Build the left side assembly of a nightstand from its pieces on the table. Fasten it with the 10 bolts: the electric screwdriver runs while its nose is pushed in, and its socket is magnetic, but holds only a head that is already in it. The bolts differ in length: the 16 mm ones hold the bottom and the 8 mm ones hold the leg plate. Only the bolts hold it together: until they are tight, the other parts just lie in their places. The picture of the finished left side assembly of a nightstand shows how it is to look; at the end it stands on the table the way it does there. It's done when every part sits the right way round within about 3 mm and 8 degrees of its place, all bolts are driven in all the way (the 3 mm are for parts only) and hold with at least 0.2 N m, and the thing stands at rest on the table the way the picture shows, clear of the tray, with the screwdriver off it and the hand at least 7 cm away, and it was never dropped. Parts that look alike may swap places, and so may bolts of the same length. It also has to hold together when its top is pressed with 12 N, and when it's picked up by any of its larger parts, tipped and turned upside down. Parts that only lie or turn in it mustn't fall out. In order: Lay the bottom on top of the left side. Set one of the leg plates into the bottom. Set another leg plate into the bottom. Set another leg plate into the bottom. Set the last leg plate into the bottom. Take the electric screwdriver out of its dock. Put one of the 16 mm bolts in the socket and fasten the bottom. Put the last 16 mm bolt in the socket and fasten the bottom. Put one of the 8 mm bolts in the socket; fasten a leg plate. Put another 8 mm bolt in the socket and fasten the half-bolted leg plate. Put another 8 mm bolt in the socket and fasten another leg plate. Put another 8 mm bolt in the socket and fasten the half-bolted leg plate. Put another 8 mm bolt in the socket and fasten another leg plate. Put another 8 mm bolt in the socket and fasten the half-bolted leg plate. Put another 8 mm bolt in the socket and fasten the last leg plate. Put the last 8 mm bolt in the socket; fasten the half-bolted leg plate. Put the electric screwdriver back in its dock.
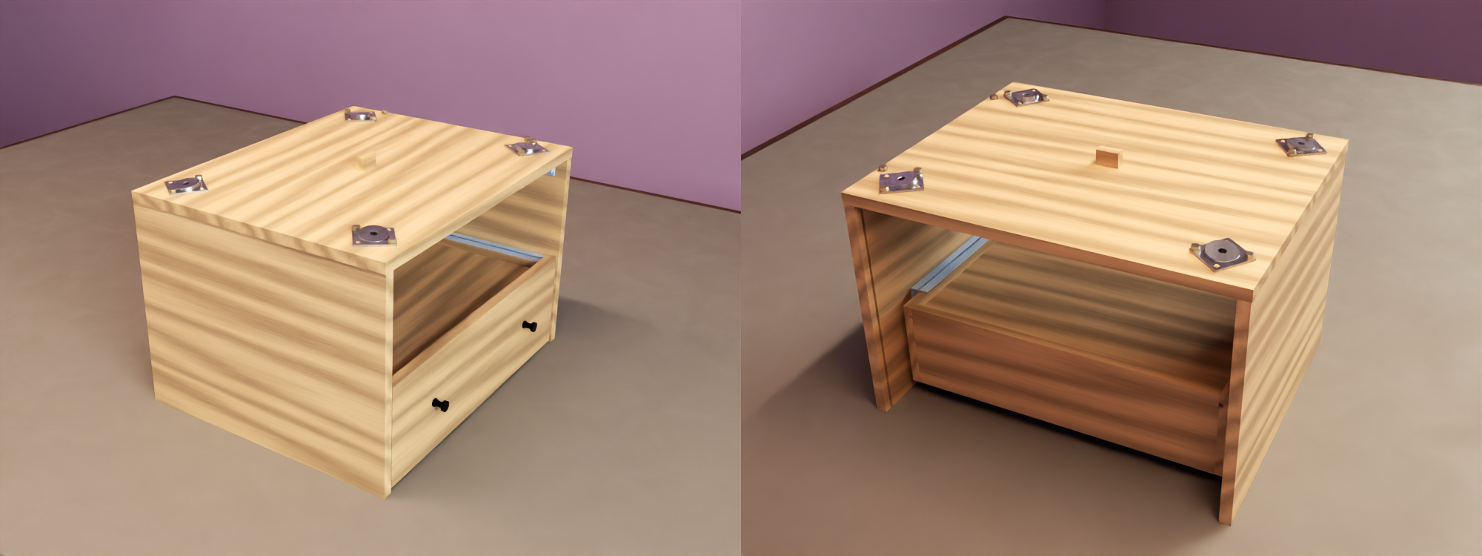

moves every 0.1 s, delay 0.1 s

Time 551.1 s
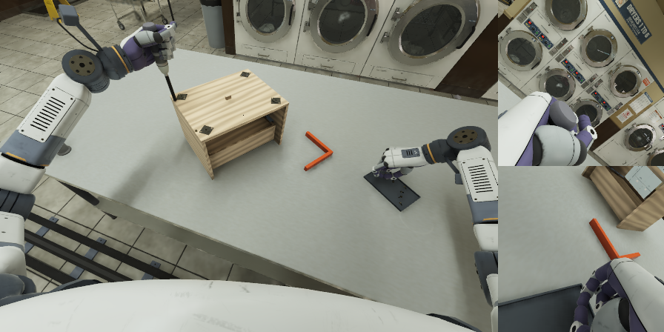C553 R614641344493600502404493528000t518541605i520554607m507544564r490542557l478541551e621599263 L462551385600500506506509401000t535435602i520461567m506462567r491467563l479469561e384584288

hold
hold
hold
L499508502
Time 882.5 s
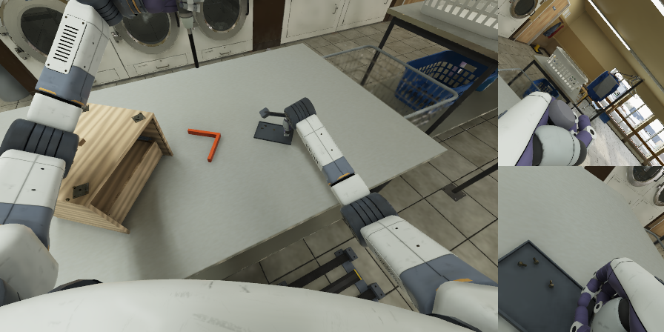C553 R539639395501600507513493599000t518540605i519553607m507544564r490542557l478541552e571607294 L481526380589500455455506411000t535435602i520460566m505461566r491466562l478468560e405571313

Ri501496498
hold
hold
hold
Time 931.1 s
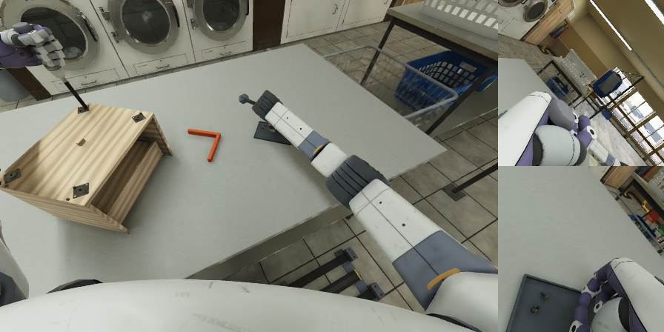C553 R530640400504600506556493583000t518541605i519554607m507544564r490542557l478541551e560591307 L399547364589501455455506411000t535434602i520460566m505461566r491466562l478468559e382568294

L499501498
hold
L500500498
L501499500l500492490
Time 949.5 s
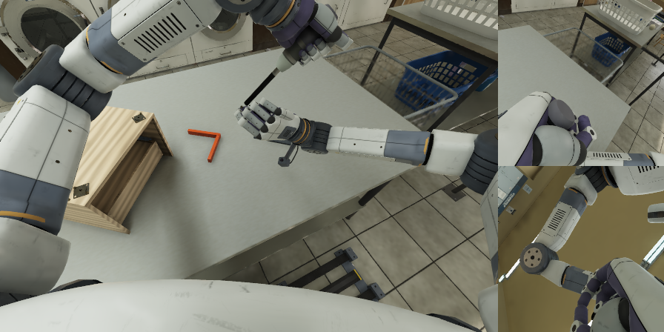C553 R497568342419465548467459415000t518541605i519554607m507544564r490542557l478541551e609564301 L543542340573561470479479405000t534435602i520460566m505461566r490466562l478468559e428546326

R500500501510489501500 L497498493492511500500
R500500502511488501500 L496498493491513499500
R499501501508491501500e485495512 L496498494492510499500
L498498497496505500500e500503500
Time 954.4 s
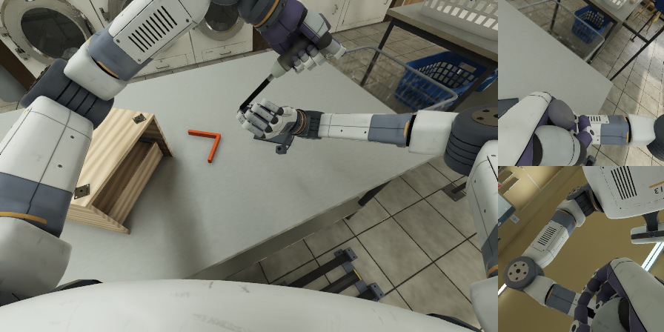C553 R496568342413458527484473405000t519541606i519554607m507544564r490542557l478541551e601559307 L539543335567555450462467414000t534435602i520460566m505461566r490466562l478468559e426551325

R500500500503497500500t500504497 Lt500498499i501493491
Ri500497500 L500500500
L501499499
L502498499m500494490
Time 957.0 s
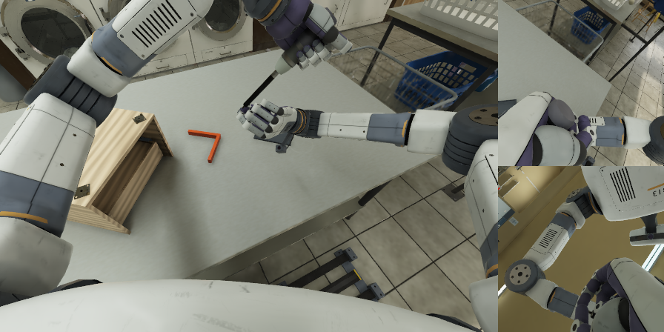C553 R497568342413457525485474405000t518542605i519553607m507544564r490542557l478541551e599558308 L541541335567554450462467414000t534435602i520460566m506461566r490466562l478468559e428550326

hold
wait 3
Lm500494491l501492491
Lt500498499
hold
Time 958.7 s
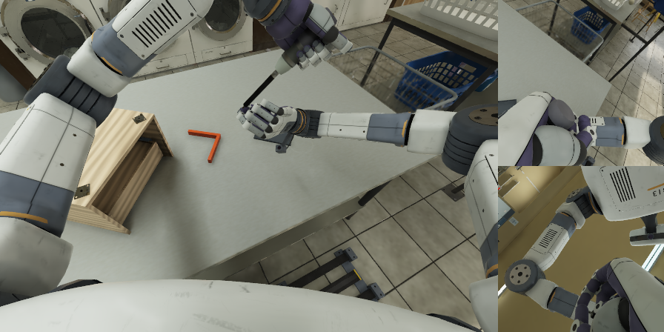C553 R497568342413457525485474405000t518542605i519553607m507544564r490542557l478541551e599558308 L541541335567554450462467414000t535435602i520460566m505461566r491466562l478468559e428550326

hold
hold
hold
Li501493491m500494491
hold
Lm499494491
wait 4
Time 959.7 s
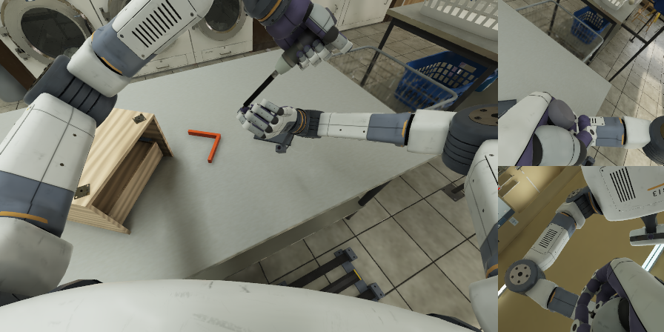C553 R497568342413457525485474405000t518542605i519553607m507544564r490542557l478541551e599558308 L541541335567554450462467414000t535435602i521460566m505461566r491466562l478468559e428550326

Lt499498498
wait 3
Lt499499499
hold
Ll499492490
Lt499499500
Lm500494491
Ll500492490
hold
hold
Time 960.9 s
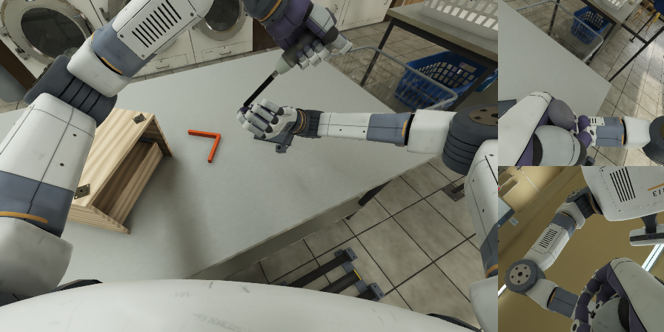C553 R497568342413457525485474405000t518542605i519553607m507544564r490542557l478541551e599558308 L541541335567554450462467414000t534435602i520460566m505461566r491466562l477468559e428550326

Lt500498499
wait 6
Ll501492490
Lr500490492
hold
Li500493490
Ll500493490
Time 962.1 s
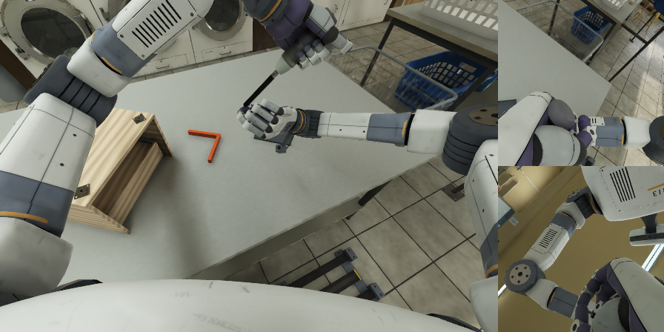C553 R497568342413457525485474405000t518542605i519553607m507544564r490542557l478541551e599558308 L541541335567554450462467414000t535435602i520460566m505461566r491466562l478468559e428550326

hold
Lr499491492l499491489
hold
Lr498491492
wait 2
Li501493491m501494491
hold
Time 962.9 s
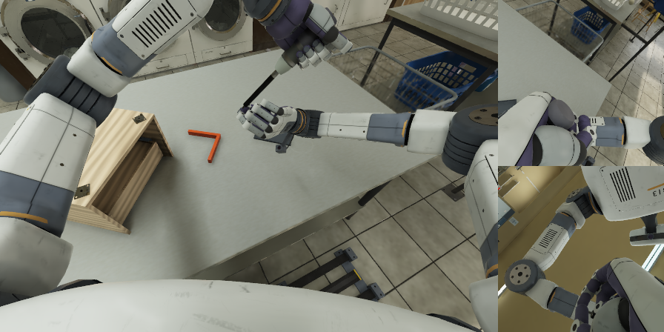C553 R497568342413457525485474405000t518542605i519553607m507544564r490542557l478541551e599558308 L541541335567554450462467414000t535435602i520460566m506461566r490466562l478468559e428550326

Ll500490489
hold
Lm500494491
hold
Lr499490492
Li501493491
hold
Lm499494491
hold
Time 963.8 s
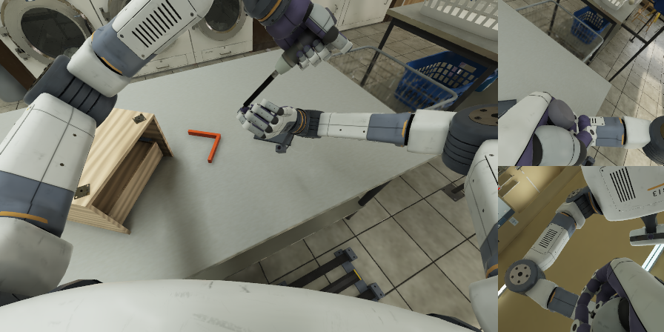C553 R497568342413457525485474405000t518542605i519553607m507544564r490542557l478541551e599558308 L541541335567554450462467414000t535435602i520460566m506461566r490466562l478468559e428550326

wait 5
Lm500494491
hold
hold
Lt499499499
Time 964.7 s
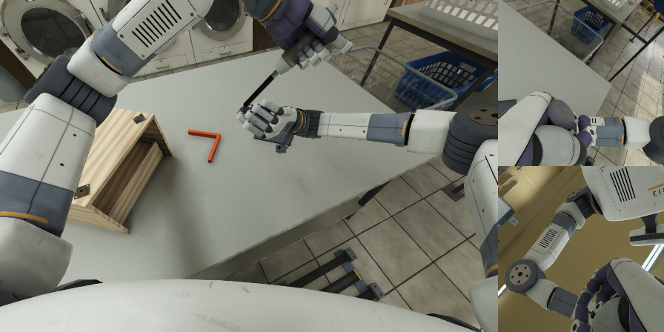C553 R497568342413457525485474405000t518542605i519553607m507544564r490542557l478541551e599558308 L541541335567554450462467414000t535435602i520460566m505461566r490466562l478468559e428550326

hold
hold
R505502498t500500499i500499499m500500502r500500502l500500501 L502495500
R510505497t500496501i500503500m500500504l501498503 L504491501
R514506496t499492502i499506501m500499508r500499505l500499504 L494490503501499499500t499498499
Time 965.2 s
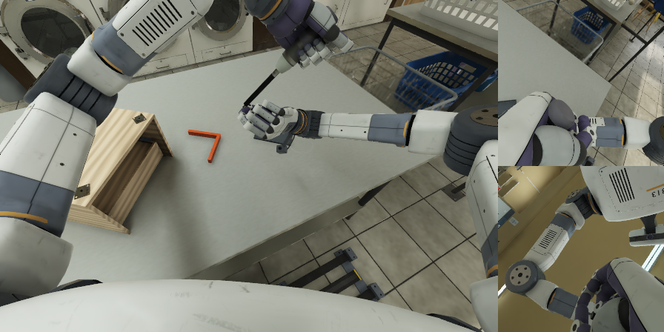C553 R497569341413457525485474405000t518542605i519553607m507544564r490542557l478541552e600558308 L541541335567554450462467414000t534435602i520460566m505461566r490466562l478468559e429550326

R513506497i499506501m500499507l500499503 L479492506501499497500
R508504498m500500505r500497504l500499502 L460495510502498495500
Rt500498500r500498504l500500502 L449498512502497494500i502493491
Rm499500502l500500502 L445499512502497493500r500490492
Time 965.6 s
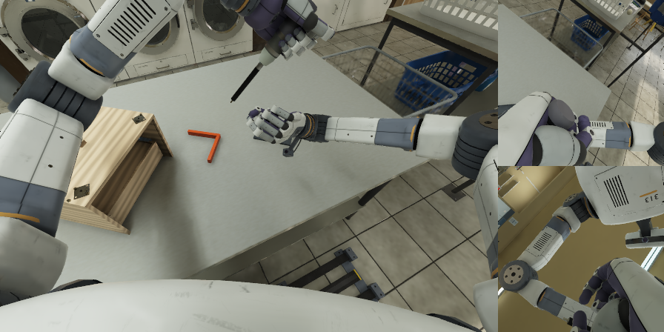C553 R502571340413457525485474405002t517535607i518560608m507543573r490540563l478539556e603559306 L531538339571551452462471412000t534435602i520460566m505461566r490466562l478468559e422551324

L445499511502498493500m501494491
Rm500500501r500501501l500500502 L446499512502498494500i501493491
Rl501499502 L446499512502497494500t500498499e458513472
L446499512502497494500
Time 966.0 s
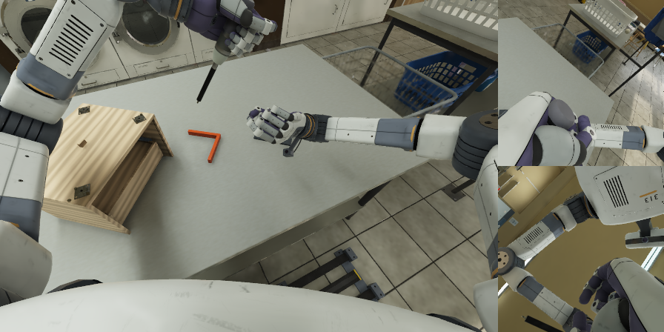C553 R502571340413457525485474405003t517534606i518560608m506543574r490540565l478540558e603559306 L508537344578545457463477410000t534435602i521460566m506461566r491466562l478468559e403560315

L446500512502498494500m500494491r498490493
L446500512502498493500i500493491
L446500512502497493500l499491489
L446499512502497494500m499494491
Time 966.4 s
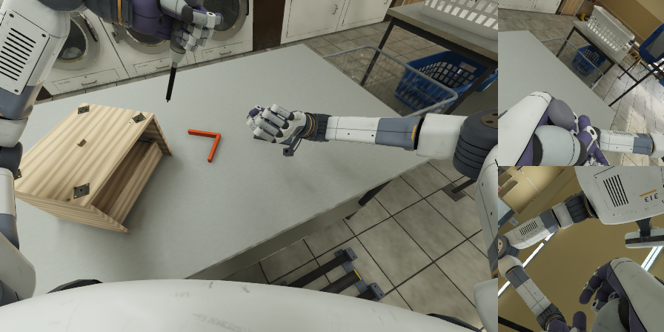C553 R502570340413457525485474405003t517534606i518560608m507543574r490540566l479539559e603559306 L489537348584538461465482408000t535435602i521460566m506461566r491466562l478468559e388564302

L446500511502498494500
L446500511502498494500t499498498e481503472
L446500512502497493500r499491492
L445500512502497493500
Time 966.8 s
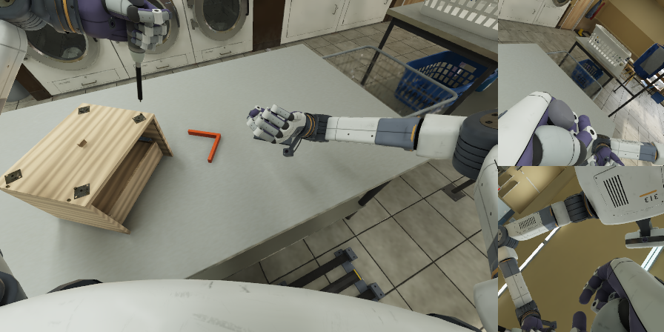C553 R502571340413457525485474405003t517534606i518560608m507543574r490540566l479539559e603559306 L466537353589531465467488406000t535435602i520460566m505461566r490466562l477468559e379568290

L446501512501498494500
L447500513502498494500
L447500514502497494500
L447500513502497494500e496500494
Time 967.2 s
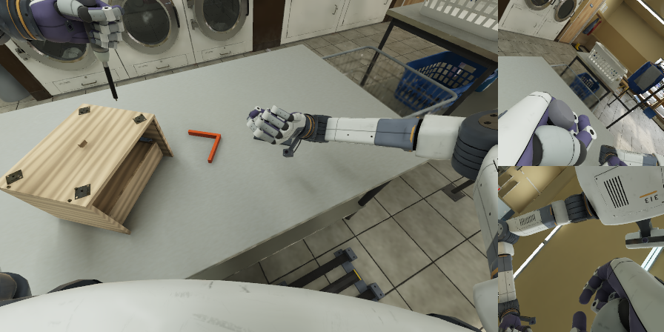C553 R502571340413457525485474405003t517534606i518560608m507543574r490540566l479539559e603559306 L441537359593521470471495405000t534434601i520460566m505461566r490466562l477468559e375570282

L446500512502498494500t499499500
L446500512502498493500i501493491
L447499512502497493500l500490490
L448500512502497494500m500493491
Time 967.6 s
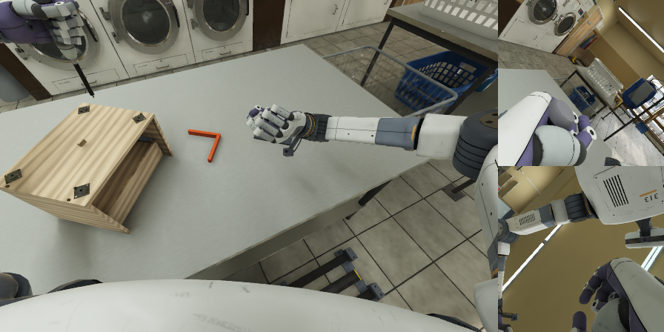C553 R502570340413457525485474405003t517534606i518560608m507543574r490540566l479539559e603559306 L418536365596512475474500403000t534435602i520460566m505461566r490466562l477468559e374569281

L449501512502498494500t500498499
L454505511502498494500e508491516
L460510510501498495500
L474516506501499497500
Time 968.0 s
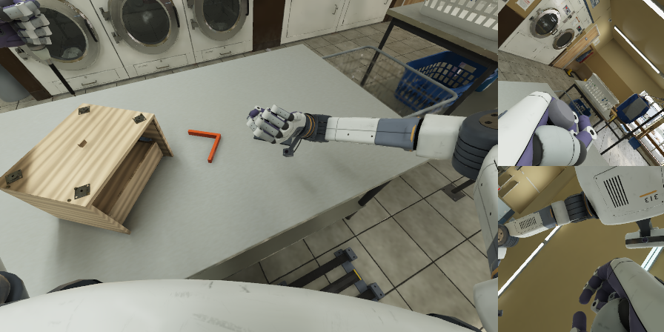C553 R502571340413457525485474405003t517534606i518560608m507543574r490540566l479539559e603559306 L397538369598503479479505402000t534435602i520460566m505461566r490466562l478468559e377569286

L488521503
L497519501m501493491
L500515500
L501508499
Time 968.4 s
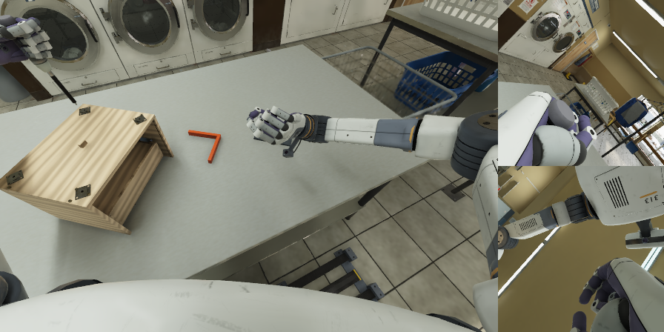C553 R502572340413457525485474405003t517534606i518560608m507543574r490540566l479539559e603559306 L392545371598501479479506402000t535435602i520460566m505461566r490466562l478468559e379569289

hold
hold
L500499500t499498498
Lm500493492
hold
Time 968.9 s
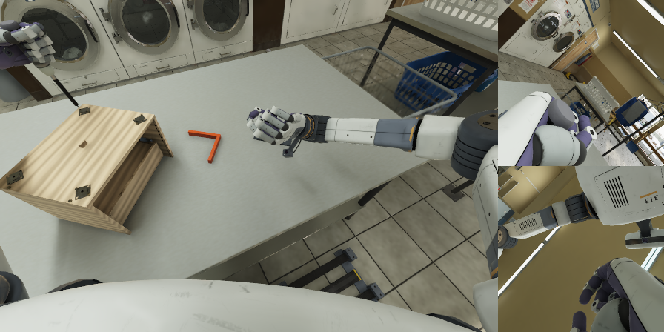C553 R502572340413457525485474405003t517534606i518560608m507543574r490540566l479539559e603559306 L392548371598501479479506402000t534435602i520460566m506461566r490466562l478468559e379570288

hold
Lm499493491
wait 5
Lt500499500
hold
hold
hold
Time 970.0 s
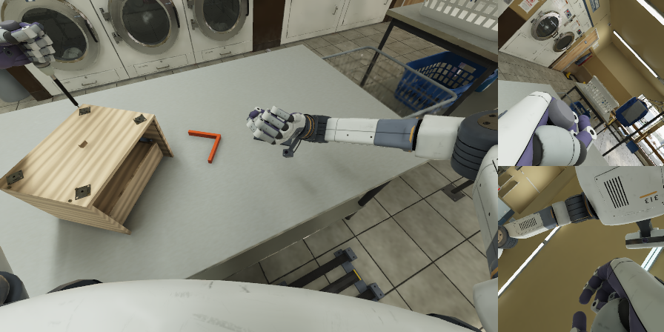C553 R502572340413457525485474405003t517534606i518560608m507543574r490540566l479539559e603559306 L392548371598501479479506402000t535435602i520460566m505461566r490466562l478468559e379570288

Lm500493491r500490493
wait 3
Lt499498498
Lr499491492
Lm501494491
hold
hold
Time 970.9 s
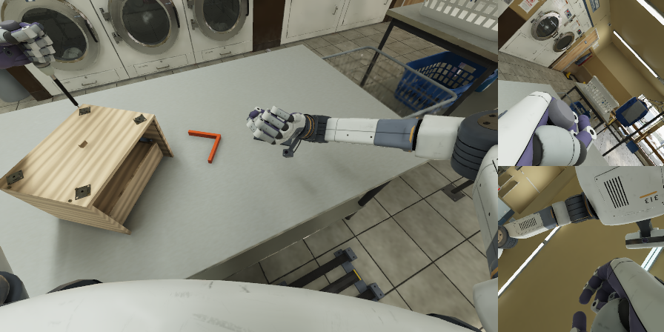C553 R502572340413457525485474405003t517534606i518560608m507543574r490540566l479539559e603559306 L392548371598501479479506402000t534435601i520460566m506461566r491466562l478468559e379570288

hold
Lr498491492
hold
Lt500498500m500493491
hold
hold
Lm499493491
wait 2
Lt499498498
L501501499
L502502498r500490493
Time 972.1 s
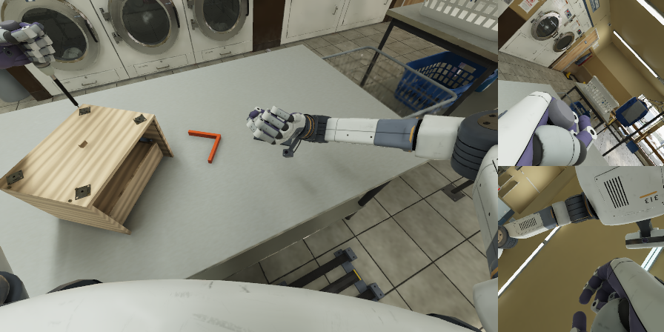C553 R502572340413457525485474405003t517534606i518560608m507543574r490540566l479539559e603559306 L392548371598501479479506402000t535435602i520460566m505461566r490466562l478468559e379570288

L502503498
L501502499
L500502499
L500502500m500493491
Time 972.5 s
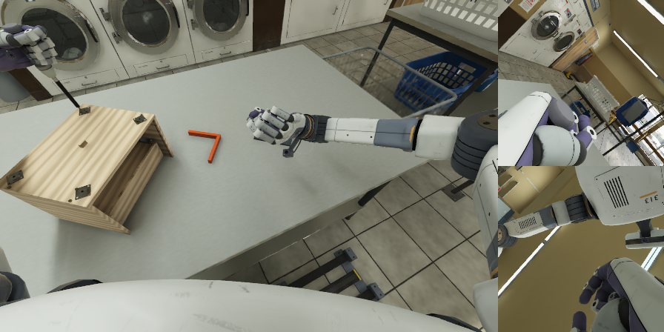C553 R502572340413457525485474405003t517534606i518560608m507543574r490540566l479539559e603559306 L392549370598501479479506402000t534435602i520460566m505461566r491466562l478468559e378571287

L500503500
L500503500r499491492
hold
hold
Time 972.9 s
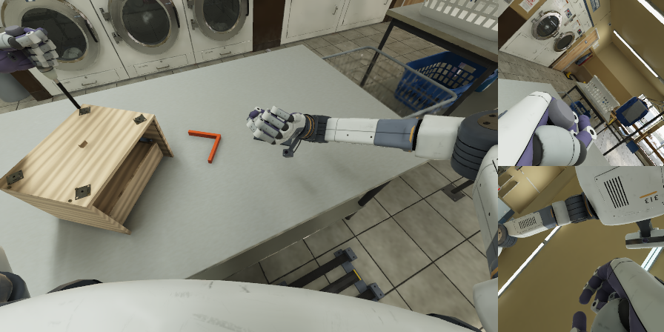C553 R502572340413457525485474405003t517534606i518560608m507543574r490540566l479539559e603559306 L392550370598501479479506402000t534435602i520460566m505461566r491466562l478468559e379571287

hold
hold
Lm501493491
Lr498491492
Li501493492
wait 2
L501501499
L501504499m500493492
L500507500
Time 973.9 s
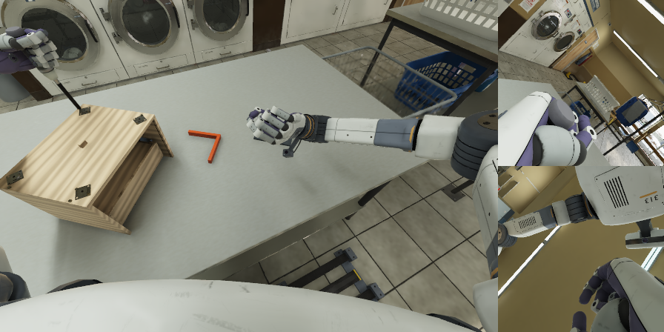C553 R502572340413457525485474405003t517534606i518560608m507543574r490540566l479539559e603559306 L392550370598502479479506402000t534435602i520460566m506461566r490466562l478468559e379571287

L500509501
L500509501m499493491r499490493
L499509502
hold
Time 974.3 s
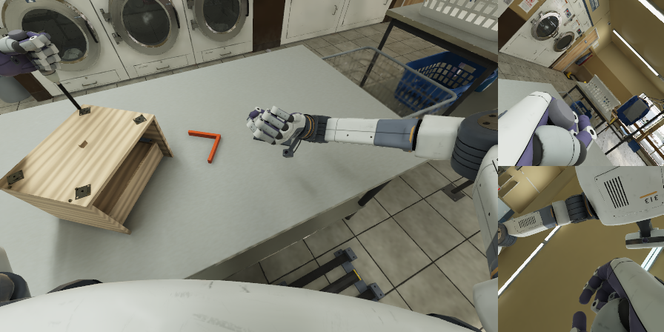C553 R502572340413457525485474404003t517534606i518560608m507543574r490540566l479539559e603559306 L392552370598503479479507402000t534435602i520460566m506461566r490466562l478468559e378572287

hold
Li501493491r499491492
hold
L498508502
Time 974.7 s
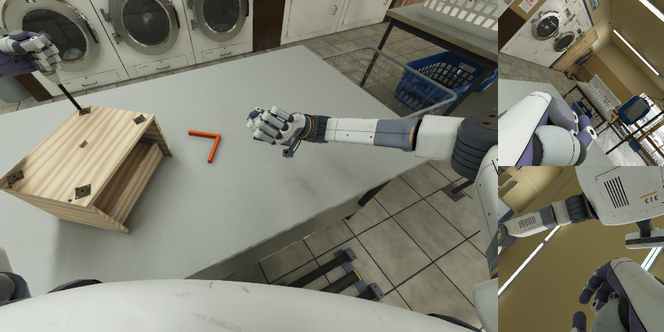C553 R502572340413457525485474404003t517534606i518560608m507543574r490540566l479539559e602559306 L392552370598503479479507402000t534435602i520460566m505461566r490466562l478468559e378572288

hold
hold
Ll499491489
hold
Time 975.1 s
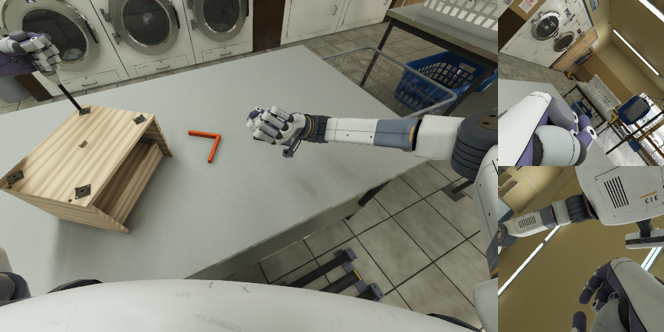C553 R502572340413457525485474404003t517534606i518560608m507543574r490540566l479539559e602559306 L392552370598503479479507402000t534435602i521460566m505461566r491466562l478467559e378572287

hold
hold
L499508503m500494491
hold
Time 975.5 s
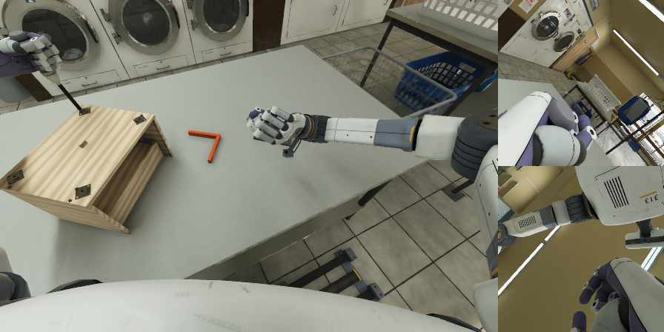C553 R502571340413457525485474404003t517534606i518560608m507543574r490540566l479539559e602559306 L392552370598503479479507402000t534435602i521460566m505461566r491466562l478468559e378572287

L498508502
hold
Ll500491489
L498508503
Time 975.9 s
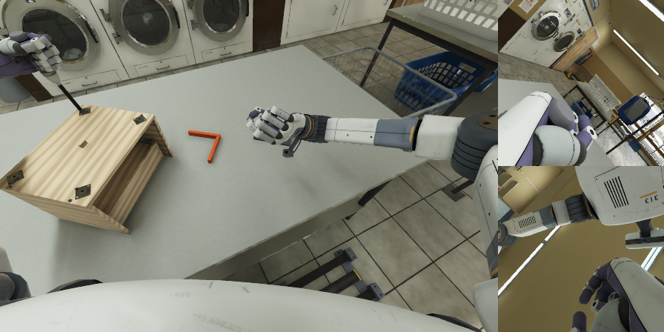C553 R502571340413457525485474404003t517534606i518560608m507543574r490540566l479539559e602559306 L392552370598503479479507402000t534435602i521460566m505461566r491466562l478468559e378572287

hold
hold
hold
L498508502
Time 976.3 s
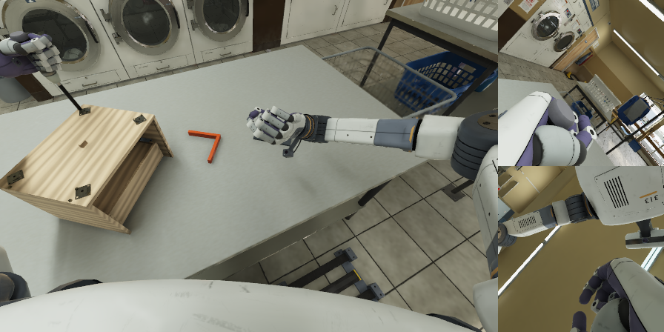C553 R502571340413457525485474404003t517534606i518560608m507543574r490540566l479539559e602559306 L392553370598503479479507402000t534435602i521460566m505461566r491466562l478468559e378572288

hold
hold
Li500493491
hold
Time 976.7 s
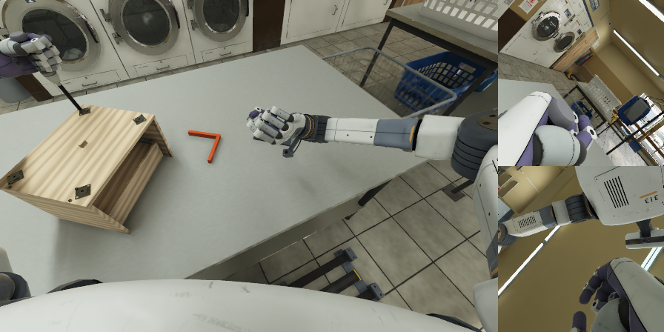C553 R502571340413457525485474404003t517534606i518560608m507543574r490540566l479539559e602559306 L392553370598503480479507402000t534435602i521460566m505461566r491466562l478468559e378572287

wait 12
Li501494491
hold
hold
hold
hold
Lt500499498
hold
hold
hold
L498507503t499499500
L498501503
L498492502l500490490
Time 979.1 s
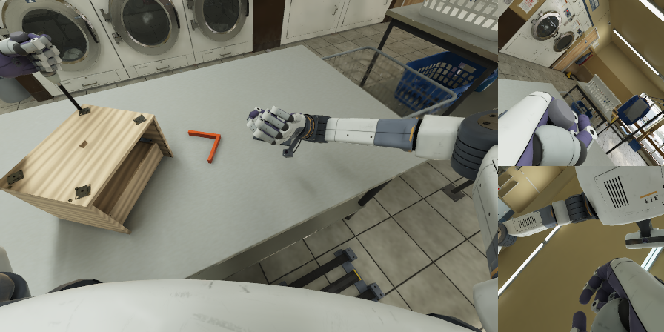C553 R502571340413457525485474404003t517534606i518560608m507543574r490540566l479539559e602559306 L392553370598503479479507402000t535435601i520460566m505461566r491466562l478468559e378572288

L499478501
L499464500i501493491l500491490
L501464499
L501474499t500498500e497488502
